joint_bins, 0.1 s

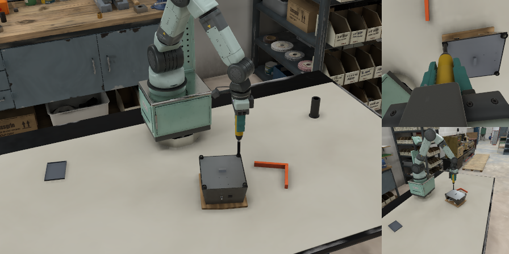R joints -6 25 21 123 -16 34 -36, 358 128 227, 0 0 -100, 96 -28 0, 30. Camera 1723 -533 1198, -79 28 -54, 35 94 -3

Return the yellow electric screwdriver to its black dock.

129 126 129 128 129 130 127 1
